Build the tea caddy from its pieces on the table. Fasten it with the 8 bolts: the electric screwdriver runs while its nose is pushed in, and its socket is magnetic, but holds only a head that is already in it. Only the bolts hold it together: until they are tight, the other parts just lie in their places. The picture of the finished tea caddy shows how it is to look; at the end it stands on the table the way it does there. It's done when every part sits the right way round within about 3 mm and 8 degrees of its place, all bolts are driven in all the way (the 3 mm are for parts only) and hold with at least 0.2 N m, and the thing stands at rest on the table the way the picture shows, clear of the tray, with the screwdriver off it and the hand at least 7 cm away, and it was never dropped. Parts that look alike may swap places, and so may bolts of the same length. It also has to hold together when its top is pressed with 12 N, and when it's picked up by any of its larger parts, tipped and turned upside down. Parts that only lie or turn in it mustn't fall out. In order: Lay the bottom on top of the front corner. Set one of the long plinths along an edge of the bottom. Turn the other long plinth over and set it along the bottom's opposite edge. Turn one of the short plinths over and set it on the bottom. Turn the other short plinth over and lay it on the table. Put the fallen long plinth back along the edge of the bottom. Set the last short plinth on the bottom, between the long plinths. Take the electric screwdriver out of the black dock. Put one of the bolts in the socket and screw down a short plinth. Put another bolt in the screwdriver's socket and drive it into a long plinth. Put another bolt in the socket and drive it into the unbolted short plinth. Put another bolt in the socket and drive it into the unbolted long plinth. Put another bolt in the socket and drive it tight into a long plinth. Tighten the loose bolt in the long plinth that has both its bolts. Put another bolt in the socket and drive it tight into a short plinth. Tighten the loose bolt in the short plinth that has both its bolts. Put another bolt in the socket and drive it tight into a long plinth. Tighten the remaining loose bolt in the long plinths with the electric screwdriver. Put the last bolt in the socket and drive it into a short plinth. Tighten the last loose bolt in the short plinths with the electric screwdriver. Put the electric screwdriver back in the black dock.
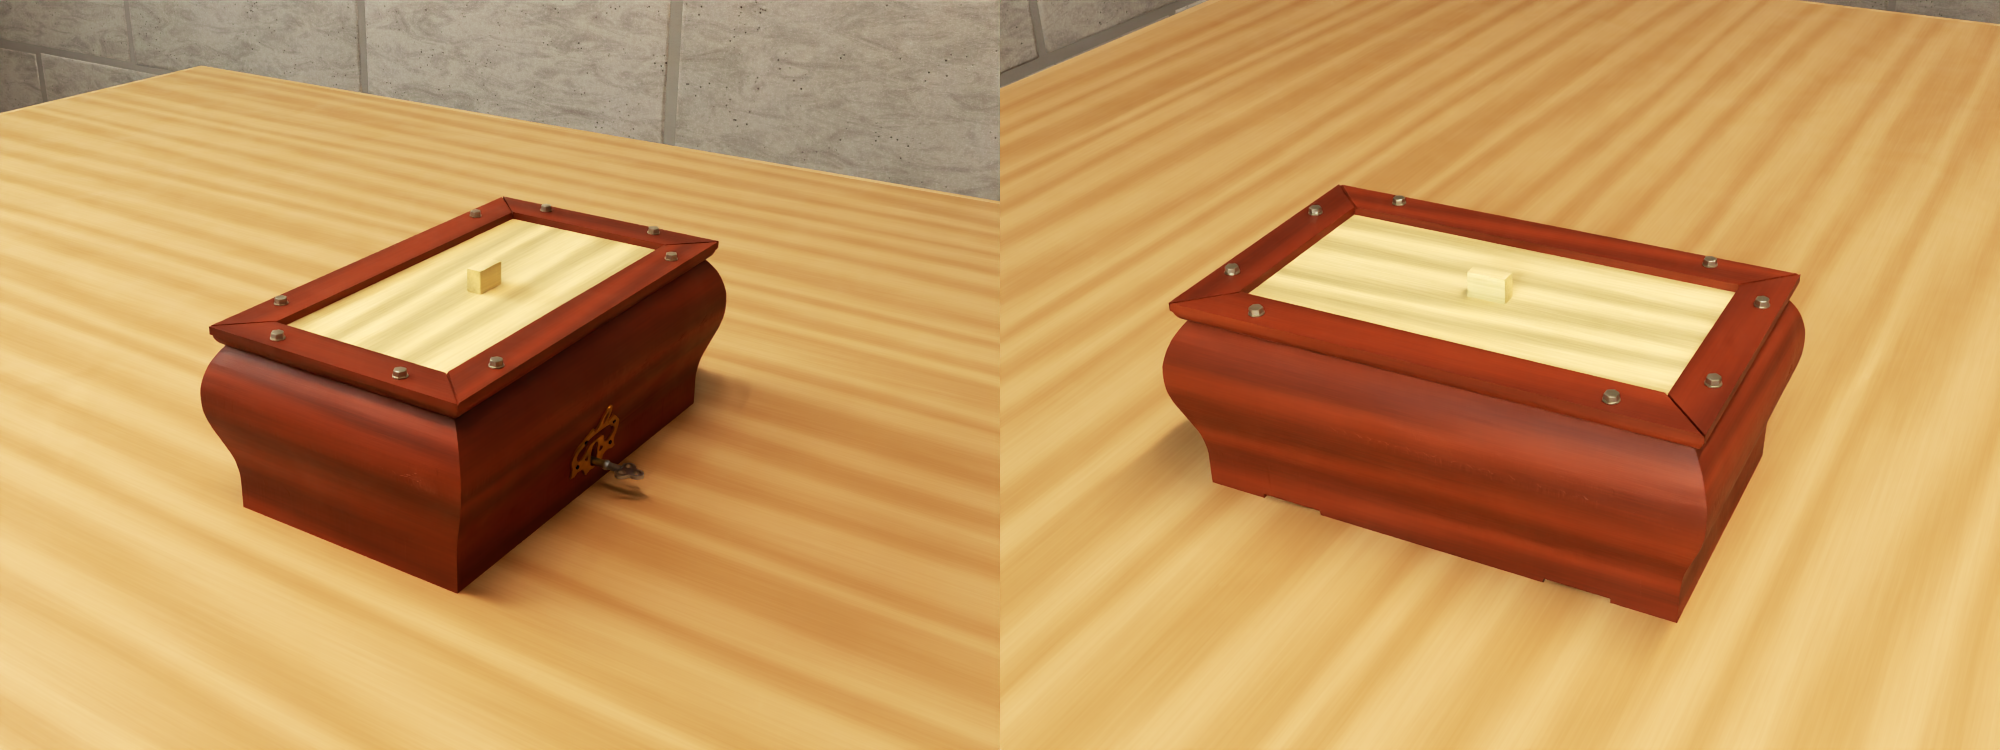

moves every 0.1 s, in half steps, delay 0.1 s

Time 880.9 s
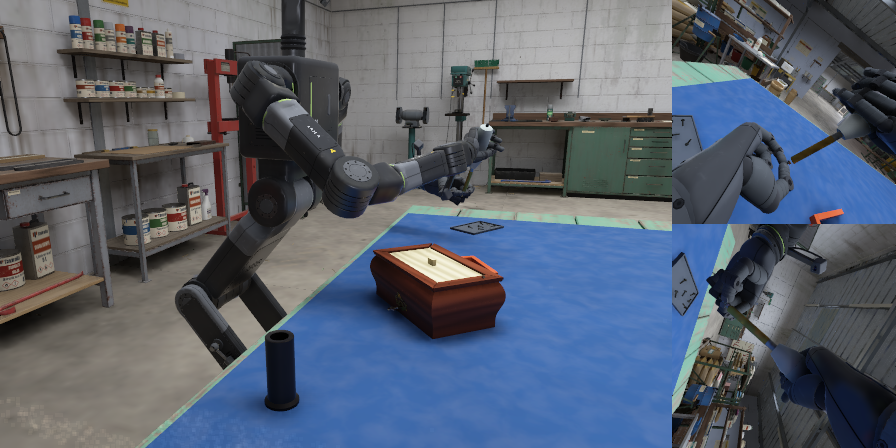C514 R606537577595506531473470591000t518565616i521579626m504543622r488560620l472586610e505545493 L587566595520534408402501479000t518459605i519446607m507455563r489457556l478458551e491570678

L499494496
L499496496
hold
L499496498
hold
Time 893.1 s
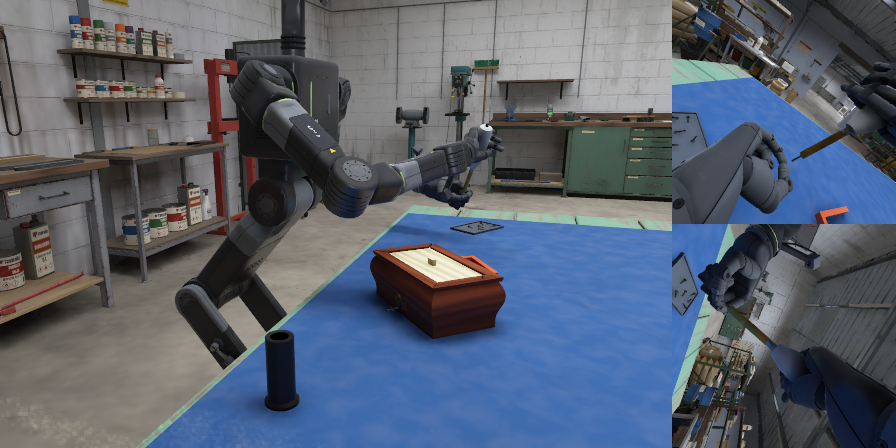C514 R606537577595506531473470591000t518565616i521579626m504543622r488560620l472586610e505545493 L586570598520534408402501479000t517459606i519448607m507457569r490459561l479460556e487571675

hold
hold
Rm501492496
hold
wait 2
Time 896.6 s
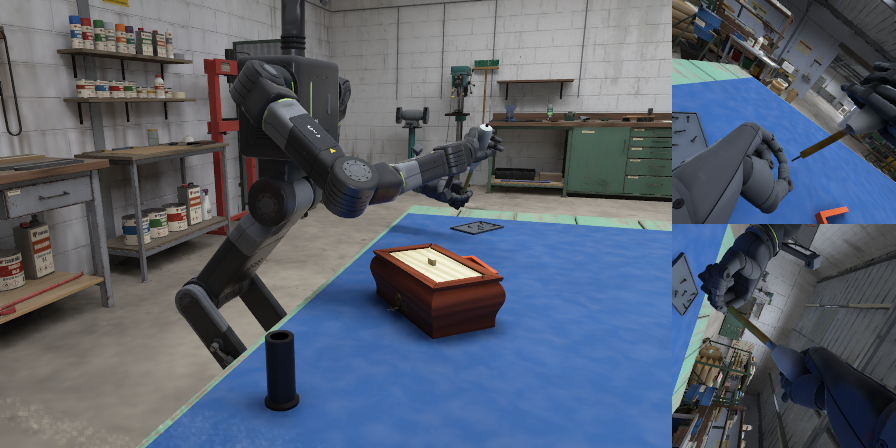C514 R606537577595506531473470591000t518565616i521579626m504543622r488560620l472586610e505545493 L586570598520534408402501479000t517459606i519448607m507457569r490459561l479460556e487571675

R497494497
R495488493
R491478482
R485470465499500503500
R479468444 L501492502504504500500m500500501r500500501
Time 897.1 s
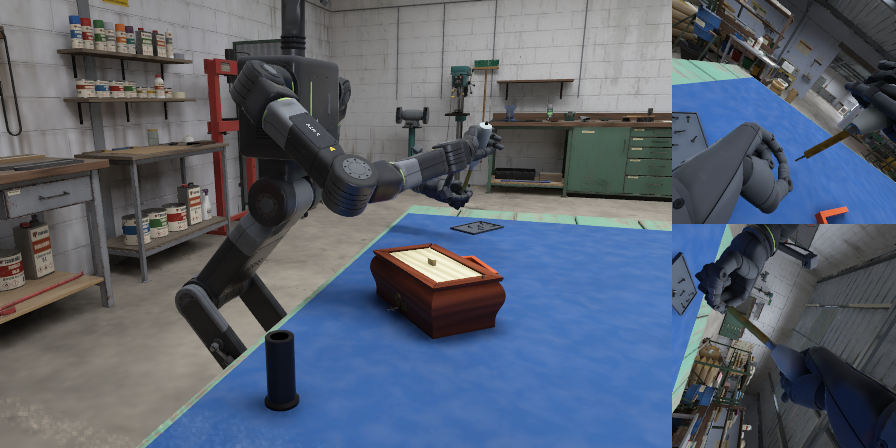C514 R605534575595506531473470591000t518565616i521579626m504543622r488560620l472586610e505542489 L586570598520534408402501479000t517459606i519448607m507457569r490459561l479460556e487571675

R476468426497498503500 L504482505513512501500t500502500i499497500m500500502r500500502l500500501
R473470418 L509468512525522503500t500505500i499494500m500499503l500501503
R474470420 L513456518536532503500t500506500i499494500m499499503r500500502
R474474426497500503500 L516448524543538501500r500500502l500500502
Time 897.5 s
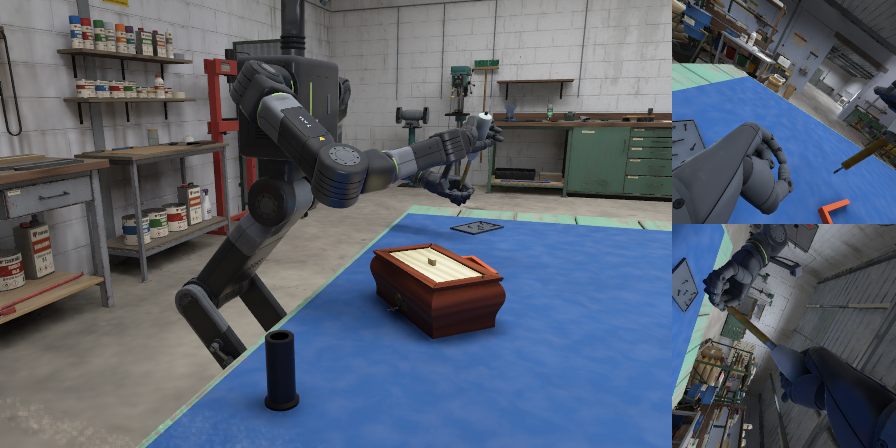C514 R599528560595508531472471592000t518565616i521579626m504543622r488560620l472586610e497537478 L587566599509545411401501490000t517462606i519444607m507456571r490459563l479461558e500565686

R479476433 L516446526546542497500m500500502
R484480446 L514446525547542495500
R487488460 L516444524547540493500r500501501
R491492476498500501500 L512450521541536491500
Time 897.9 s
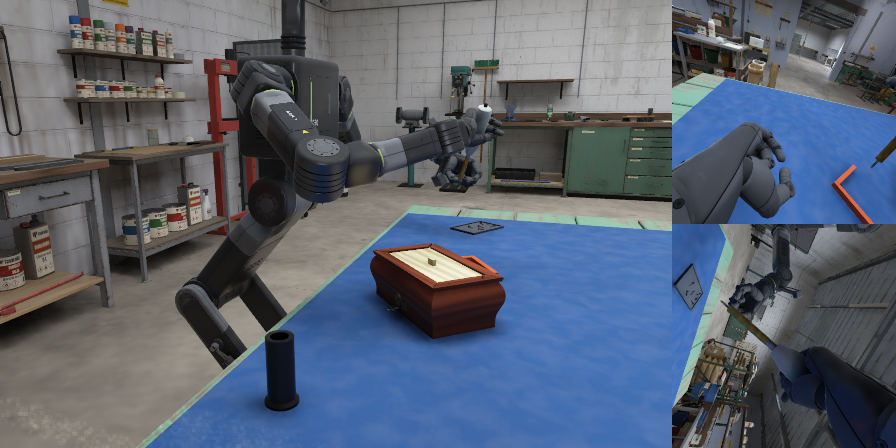C514 R596524548595509531472472592000t518565616i521579626m504543622r488560620l472586610e490533471 L590556604488571431402502519002t517465606i518441607m506456574r490459565l478461559e524545700

R494496490 L510460515531528490500
L504474509519520495500
hold
R497496499 L498496501502502499500
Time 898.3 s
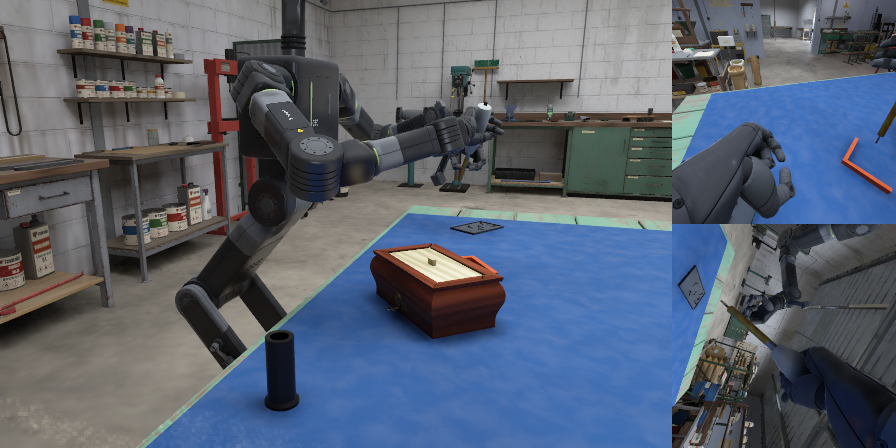C514 R595524546595509531472473592000t518565616i521579626m504543622r488560620l472586610e489533471 L592550607481584449407501536002t517466606i518441607m506456574r490460566l478461559e533537701

hold
hold
hold
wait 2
B499496500
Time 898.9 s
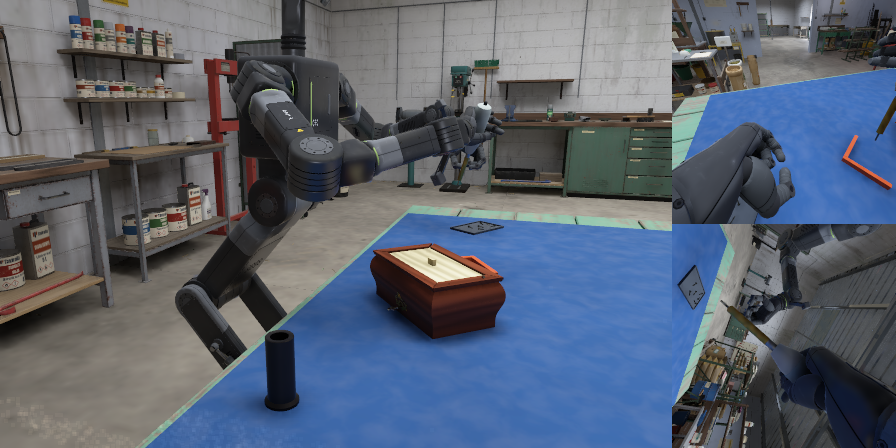C514 R595524546595509531472473592000t518565616i521579626m504543622r488560620l472586610e489533471 L592550607481584449407501536002t517466606i518441607m506456574r490460566l478461559e533537701

B497485500
B494470500
Rm501491495 B491457500
B489448501
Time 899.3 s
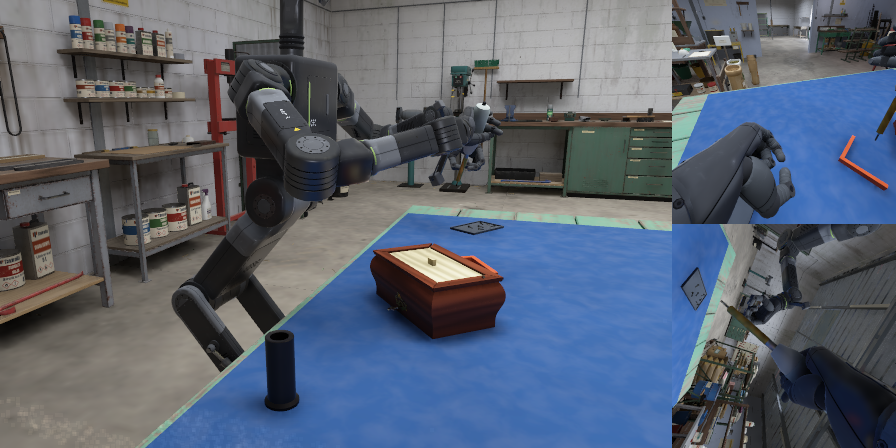C514 R591524540595510531473473592000t518565616i521579626m504543622r488560620l472586610e482533461 L588550600481584449407501536002t517466606i518441607m506456574r490460566l478461559e527537691

B489443501
B489443500
B489447500
B491456501
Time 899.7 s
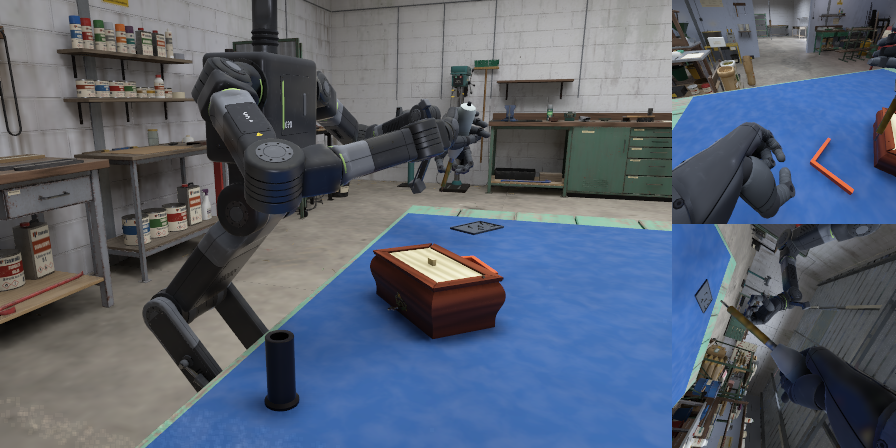C514 R577524517595509531472473592000t518565616i521579626m504543622r488560620l472586610e470533440 L574550578481584449407501536002t517466606i518441607m506456574r490460566l478461559e513537671

B494469501
B497483500
hold
hold
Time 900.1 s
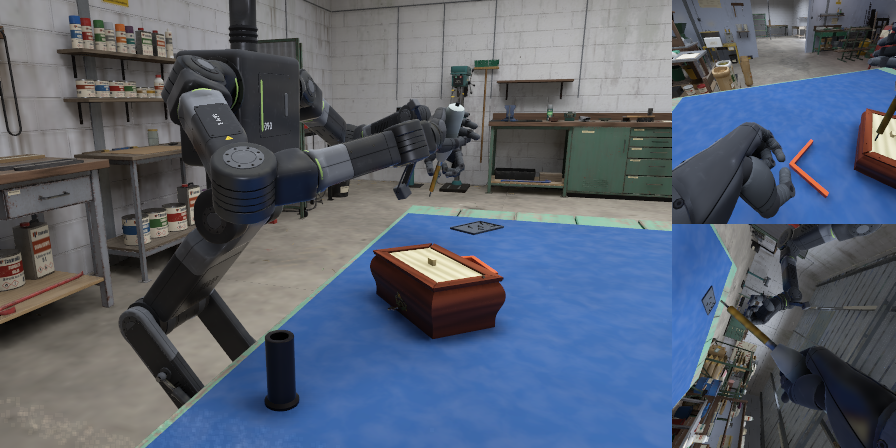C514 R570524507595509531472473592000t518565616i521579626m504543622r488560620l472586610e465532432 L567549568481584449407501536002t517466606i518441607m506456574r490460566l478461559e508537663

hold
hold
hold
hold
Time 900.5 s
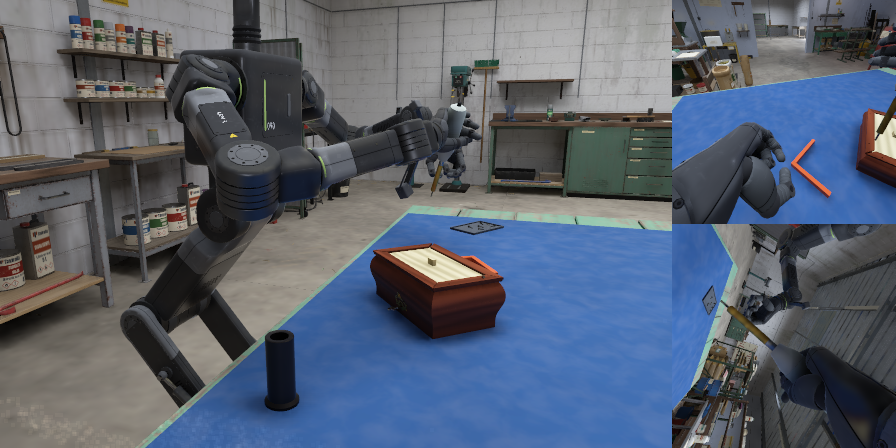C514 R571524508595509531472473592000t518565616i521579626m504543622r488560620l472586610e465533433 L568550569481584449407501536002t517466606i518441607m506456574r490460566l478461559e508537663

hold
hold
hold
hold
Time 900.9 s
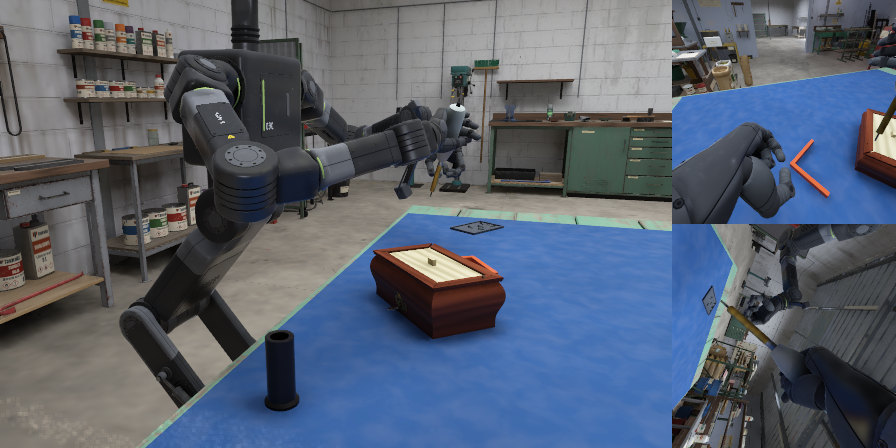C514 R571524508595509531472473592000t518565616i521579626m504543622r488560620l472586610e465533433 L568550569481584449407501536002t517466606i518441607m506456574r490460566l478461559e508537663

hold
hold
hold
hold
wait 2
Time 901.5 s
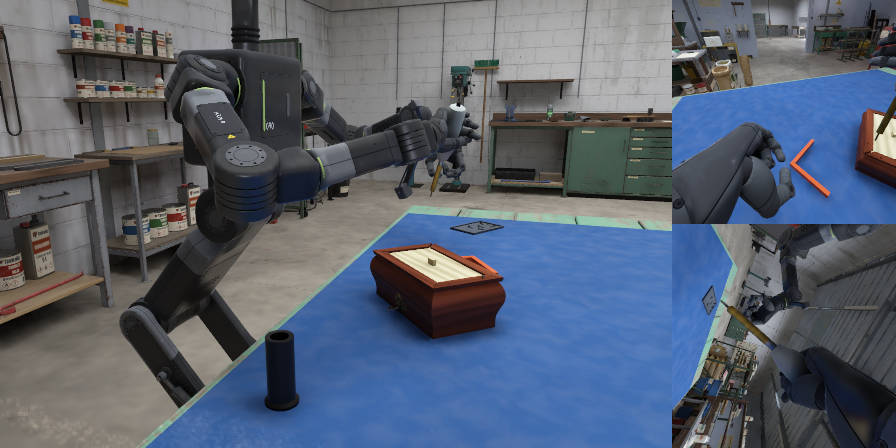C514 R571524508595509531472473592000t518565616i521579626m504543622r488560620l472586610e465533433 L568550569481584449407501536002t517466606i518441607m506456574r490460566l478461559e508537663

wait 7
Rm501492496
hold
hold
hold
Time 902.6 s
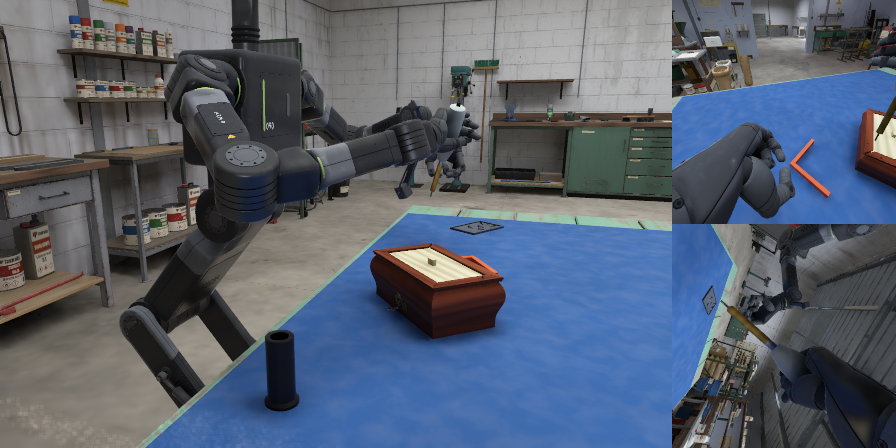C514 R571524508595509531472473592000t518565616i521579626m504543622r488560620l472586610e465533433 L568550569481584449407501536002t517466606i518441607m506456574r490460566l478461559e508537663

Rm501491495
hold
hold
Rm501492496
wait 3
Rm501491495
hold
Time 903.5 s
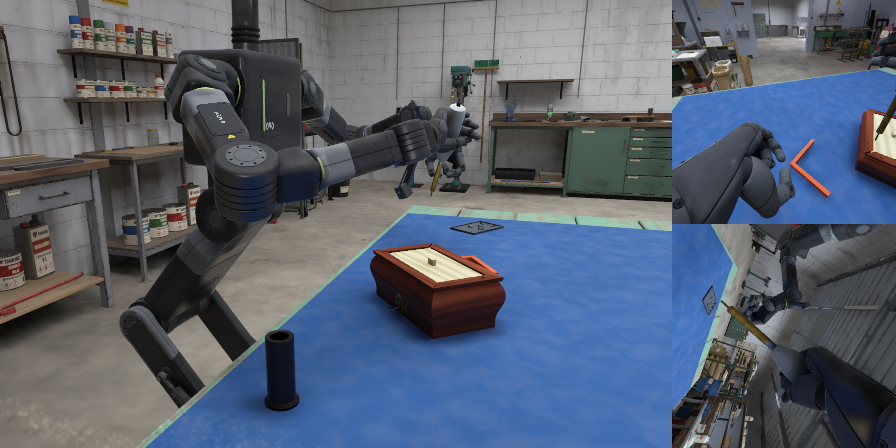C514 R571524508595509531472473592000t518565616i521579626m505543622r488560620l472586610e465533433 L568550569481584449407501536002t517466606i518441607m506456574r490460566l478461559e508537663

hold
Rm501492496
R498498494498500501500 L498500494
R501502487496502500500 L499502485
R504506471491504499500 L501508470498502501500
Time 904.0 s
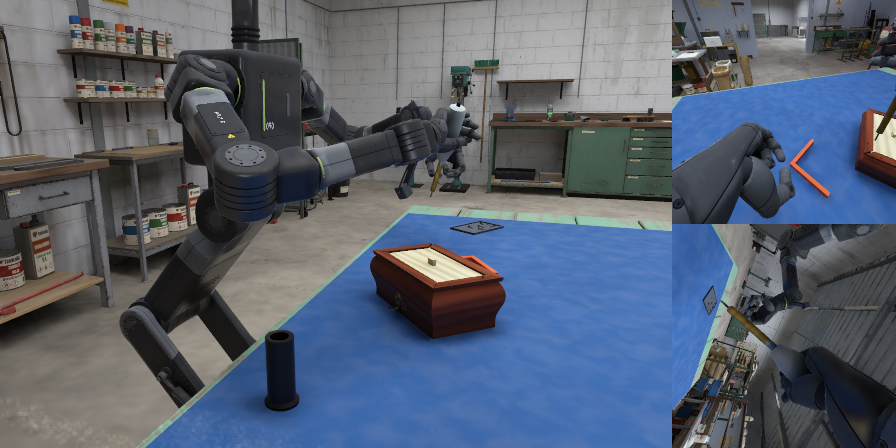C514 R571524507595509531473474593000t518565616i521579626m504543622r488560620l472586610e465532432 L568550568481584449407501536002t517466606i518441607m506456574r490460566l478461559e509538663

R507510450487504499500m501491495 L506518453498506501500
R511512429480506497500 L507526433498508501500
R516514414474508495500 L507532418496508501500
R517514406473510496500m501492496 L509536407496508500500
